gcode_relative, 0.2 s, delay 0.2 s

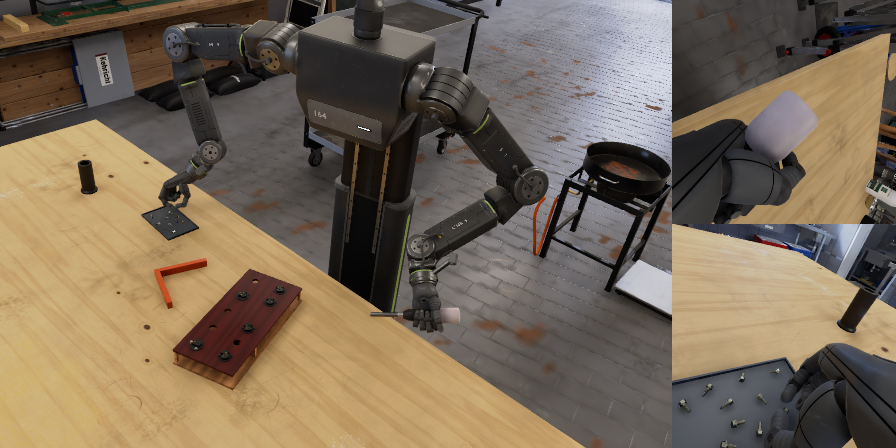R 207 -470 788, 34 15 -93, 39 -92 0, 2, tips 14 29 90, 15 51 92, 5 36 62, -9 34 55, -18 33 50. L 304 350 857, 94 31 12, 2 -42 91, 0, tips 30 -53 87, 17 -30 59, 4 -29 59, -8 -25 55, -18 -24 54. Base. Camera 1280 594 1787, -73 -37 -57, -50 86 8

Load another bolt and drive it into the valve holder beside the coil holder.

T1 G91 G1 X9.7 Y-1.9 Z-8.3 A0.0 B0.1 C-1.9 S2.5
